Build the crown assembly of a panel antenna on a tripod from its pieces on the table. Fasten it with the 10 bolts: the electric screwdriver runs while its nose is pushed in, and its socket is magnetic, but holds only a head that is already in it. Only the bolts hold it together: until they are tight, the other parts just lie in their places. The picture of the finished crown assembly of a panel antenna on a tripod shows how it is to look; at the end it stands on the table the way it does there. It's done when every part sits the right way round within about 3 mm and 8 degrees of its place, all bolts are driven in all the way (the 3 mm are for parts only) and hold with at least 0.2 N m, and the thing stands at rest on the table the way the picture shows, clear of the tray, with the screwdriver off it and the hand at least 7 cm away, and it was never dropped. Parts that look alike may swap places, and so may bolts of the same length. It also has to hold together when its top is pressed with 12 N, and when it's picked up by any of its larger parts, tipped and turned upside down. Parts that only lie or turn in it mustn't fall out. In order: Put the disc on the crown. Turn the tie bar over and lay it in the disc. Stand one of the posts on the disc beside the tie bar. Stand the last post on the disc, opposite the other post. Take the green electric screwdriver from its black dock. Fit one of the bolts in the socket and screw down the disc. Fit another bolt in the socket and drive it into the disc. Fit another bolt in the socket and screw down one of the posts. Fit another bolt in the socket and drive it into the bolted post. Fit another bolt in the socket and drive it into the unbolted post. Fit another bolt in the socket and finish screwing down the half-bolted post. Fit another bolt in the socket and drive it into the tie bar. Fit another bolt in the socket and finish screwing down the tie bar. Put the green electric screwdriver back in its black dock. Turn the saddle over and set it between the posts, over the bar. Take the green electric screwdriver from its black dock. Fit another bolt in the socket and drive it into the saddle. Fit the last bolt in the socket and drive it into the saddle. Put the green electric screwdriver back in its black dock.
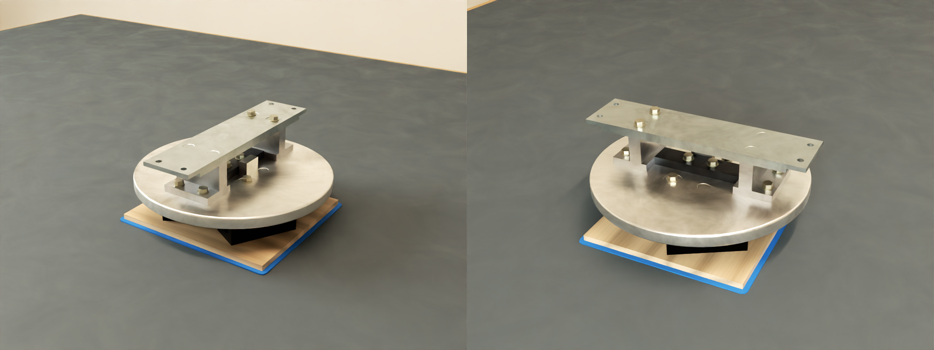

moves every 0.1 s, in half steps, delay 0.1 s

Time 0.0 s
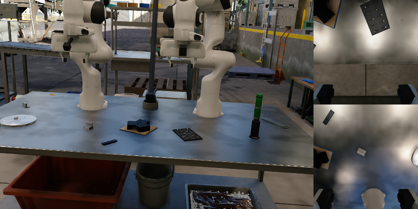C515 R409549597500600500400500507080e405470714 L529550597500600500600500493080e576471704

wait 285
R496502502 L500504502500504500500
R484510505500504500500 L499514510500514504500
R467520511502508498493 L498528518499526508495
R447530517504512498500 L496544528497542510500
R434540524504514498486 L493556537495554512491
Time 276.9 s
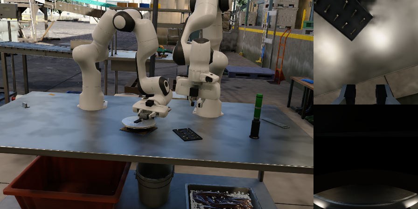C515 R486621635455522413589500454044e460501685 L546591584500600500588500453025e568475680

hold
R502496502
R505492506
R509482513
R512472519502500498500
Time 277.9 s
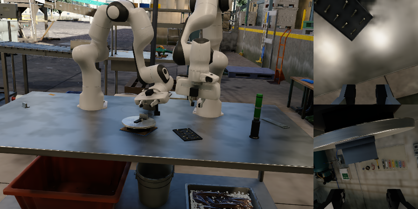C515 R488607639457533416581473448052e450489691 L547591584500600500588500453025e568475680

R436466453496530430500
R419474447498532434500
R413484443499532440500
R411490443500530448500
R411488445502530452500
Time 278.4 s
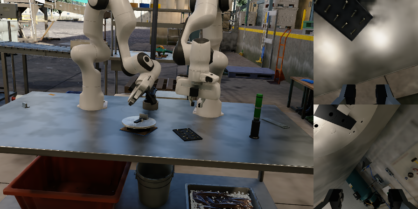C515 R469600627462555425535434434056e428477696 L547591584500600500588500453025e568475680

R411484445502532452500
R409486446502534454500
R407490448502534456503
R407490450502536458500
R404492456503536460500
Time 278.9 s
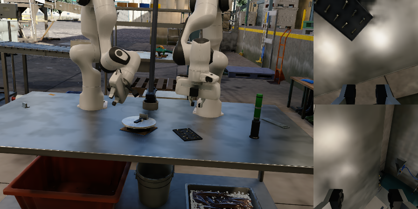C515 R446597613468571437484430430058e413472699 L546591584500600500588500453025e568475680

R401494464503534464495
R397496473503534468496
R396494479503532470500
R396494487504532472500
R395496495504530474500
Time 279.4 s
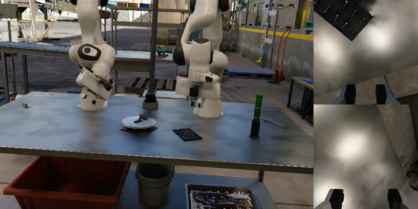C515 R419595605475582448442444441055e404472699 L546591584500600500588500453025e568475680

R396500501504530478500
R394502501504530478500
R394504501504530480500
R392506503506530479500
R394506507506530479500
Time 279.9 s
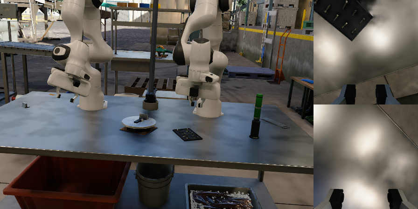C515 R391595605480589458418462458055e398472699 L547591584500600500588500453025e568475680

R395502517504530482500
R398498525505530484500
R400494531505530486500e477498530
R403494536507530485504
R405494542507530485500
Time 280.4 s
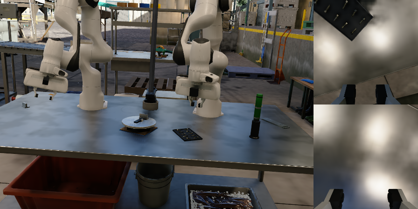C515 R364596612486593467404479481055e393472702 L546591584500600500588500453025e568475680

R414500550507528487500
R416500553507528489497
R416500555509528489500
R412502556509530489500
R415506558509528489500
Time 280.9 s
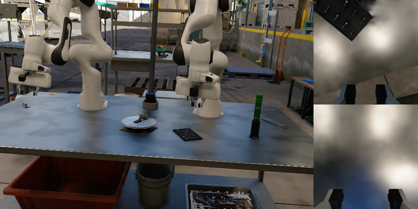C515 R340595626491597477400492506056e386472711 L547591584500600500588500453025e568475680

R417508565509528489500
R424508573509530489500
R433512582509530491500
R445516587509528491504e493502515
R456518592509528491500
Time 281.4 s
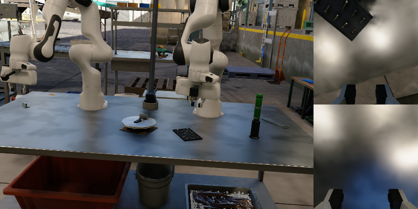C515 R320598645496599486405500532056e384473714 L547591584500600500588500453025e568475680

R466520595509528493497
R474522599511526493500
R481524602511526493500
R483526604510524495500
R483526604510524495500
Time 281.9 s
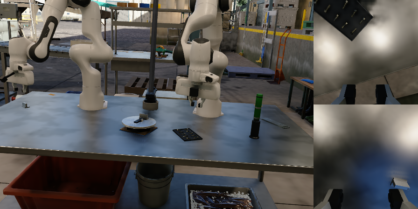C515 R313603671500600495416503554057e383473718 L546591584500600500588500453025e568475680

R483526602510526495500e496500482
R484524594510524495500
R484518574510518497500
R487516555508514499500
R492516545506512499500
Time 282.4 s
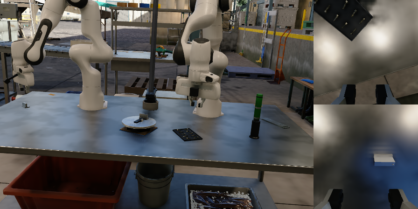C515 R309609695504600502428501570057e383473709 L547591584500600500588500453025e568475680

R495514541506510497500
R494508529506506497500
R495502516 L500500500
hold
R498498500500500502500
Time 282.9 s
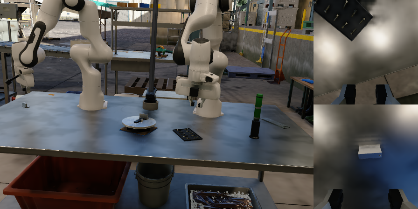C515 R307611703506600505433500574057e382475698 L546591584500600500588500453025e568475680

hold
R500500500
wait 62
R500500500500502500503
R498502500500512502500
R498504500502524504491
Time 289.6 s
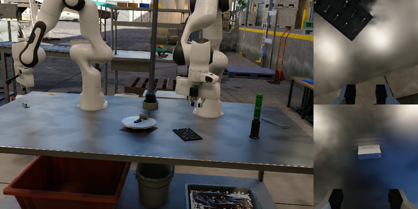C515 R307611703505600505433500575059e382475698 L546591584500600500588500453025e568475680

R496506500505540508500
R496508498505556512484
R496510496505568514500
R496512496503574516493
R494514497504576518500e501522442
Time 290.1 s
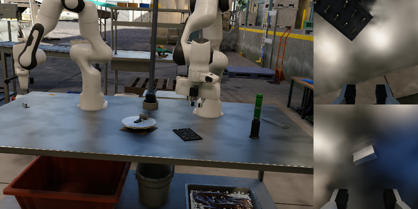C515 R306613702499600507470493595044e382477690 L546591584500600500588500453025e568475680

R496516496502578518494
R497516494500576518500
R498516498498576520495
R496522498498570518500
R496528498497560516500
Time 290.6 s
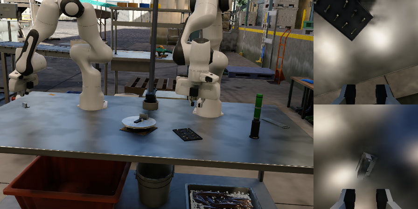C515 R305617701489599512543494590026e382483677 L546591584500600500588500453025e568475680

R498532498497538510500
R502532500498516504500
R502522500500504502500
R500510500500500500503
hold
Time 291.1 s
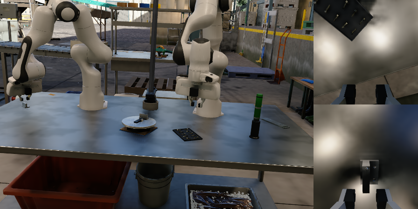C515 R305625701484598514569500572026e376489671 L546591584500600500588500453025e568475680

hold
R500500500500498500496
hold
hold
hold
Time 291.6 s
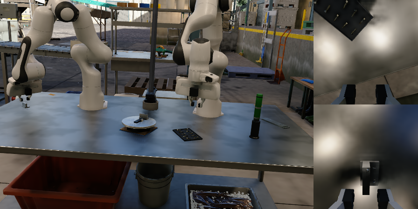C515 R305625701484598514568500573025e375489671 L546591584500600500588500453025e568475680

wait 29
R498504502
R496512504
R497518506502500500500
R496520502
R498518502
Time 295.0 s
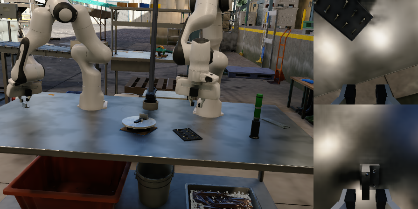C515 R304627702485598515568500573025e373490671 L546591584500600500588500453025e568475680

R498514502
R498510502e491512491
R498510502
R500510502
R500506502
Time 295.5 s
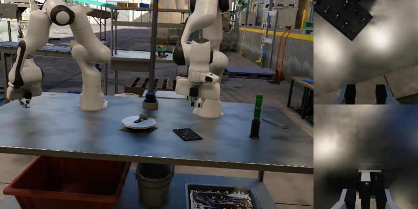C515 R304631703485598515568500573025e369494669 L546591584500600500588500453025e568475680

R498504500
hold
R498502500
R498502500
R498502500500500500476
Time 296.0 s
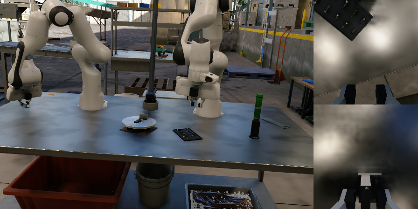C515 R303632703485598515568500573025e368494669 L546591584500600500588500453025e568475680

hold
hold
hold
hold
hold
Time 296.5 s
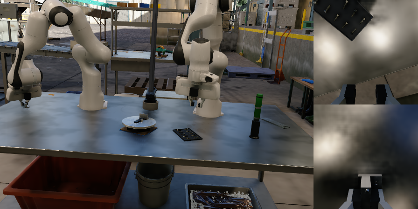C515 R303632703485598515568500573010e368495668 L546591584500600500588500453025e568475680

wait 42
R500498500
R500490500
R500480496
R507466487502490498500
R518456474501476494500
R532456453503456490500
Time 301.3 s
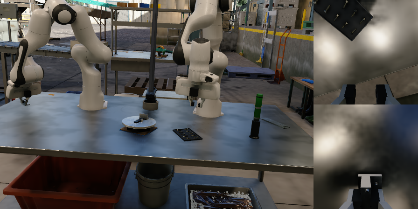C515 R304627701485598515564498576010e372492669 L546591584500600500588500453025e568475680

R544462434505440486500
R555470421505428484500
R559474419503424484500
R561476418501424484500
R561476418499424486500
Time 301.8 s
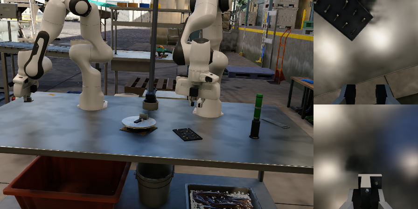C515 R317618683491599510509490599010e390481677 L546591584500600500588500453025e568475680

R559476419499424486500
R557476419499424486500e539482539
R555478417497424486500
R557480415495424486500
R559482415495424488500
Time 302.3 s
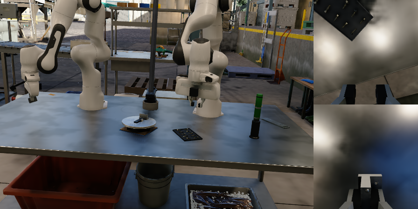C515 R332612661498600505441495580010e400475689 L546591584500600500588500453025e568475680

R561482418495424490500
R562482422493426491500
R562480424491428491500
R568484428491434491500
R574486429491440493500
